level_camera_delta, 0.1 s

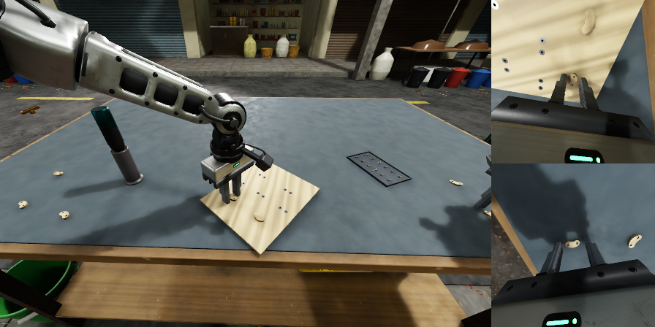R 567 344 268, 0 100 0, -1 0 100, 42. L -35 340 319, 0 100 0, -69 0 -72, 24. Base. Camera 359, 0 61 80, 100 0 0

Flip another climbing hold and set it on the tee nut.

R500505500 B500500500
